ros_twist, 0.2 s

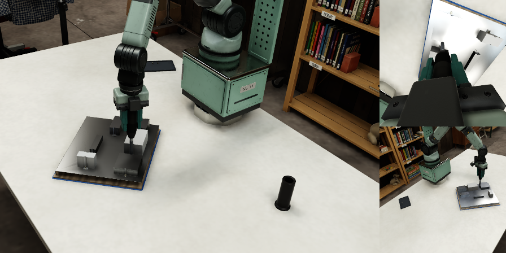R 458 94 924, 0 0 -100, 95 -30 0, 33. Camera 1040 1033 1687, -54 -62 -57, -78 62 7

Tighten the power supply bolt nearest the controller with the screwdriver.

twist: {linear: {x: 0.001, y: 0.001, z: -0.010}, angular: {x: 0.00, y: 0.00, z: 0.00}}
gripper: {position: 0.000}
